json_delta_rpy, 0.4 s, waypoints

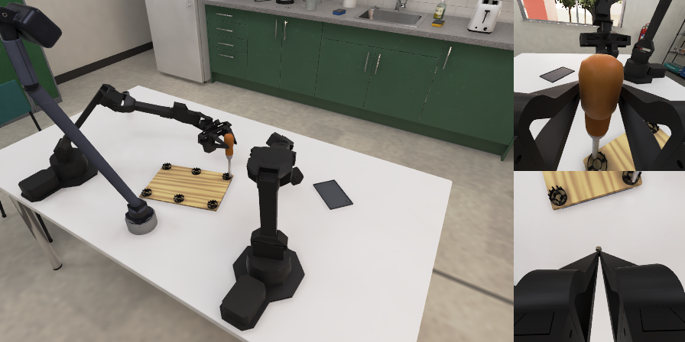R 297 -295 873, -3 43 -90, 100 8 0, 2. L 363 -132 934, -22 -96 -16, -97 22 1, 37. Camera -491 -757 1633, 68 40 -62, 52 -86 0

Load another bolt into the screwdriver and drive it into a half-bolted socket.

{"right": {"position": {"x": 0.0, "y": 0.1, "z": -0.2}, "rotation": {"roll": 0.0, "pitch": 0.1, "yaw": 0.1}, "grip": 0.00}, "left": {"position": {"x": 1.2, "y": 0.7, "z": 0.0}, "rotation": {"roll": -0.2, "pitch": 0.1, "yaw": 0.2}, "grip": 0.48}}
